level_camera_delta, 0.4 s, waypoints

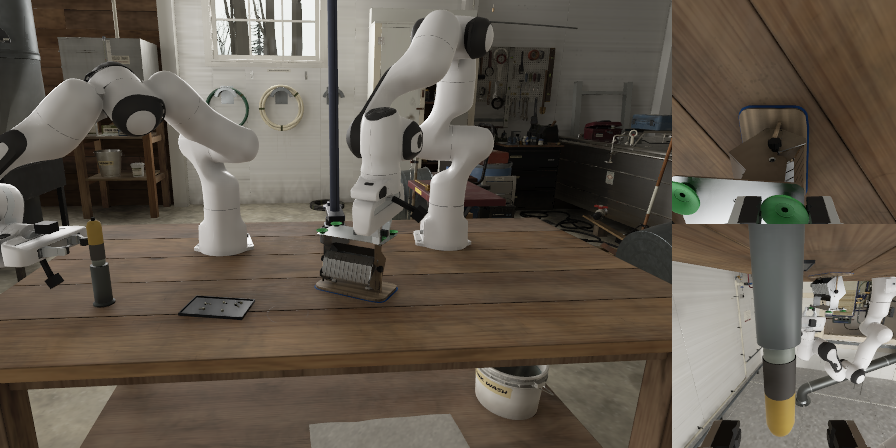R -605 337 1017, 99 1 -17, 17 -1 99, 56. L 107 310 1033, 5 99 10, -50 11 -86, 28. Camera 473, 0 27 96, 100 -1 0

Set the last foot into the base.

R500500500 L500504500500500500514
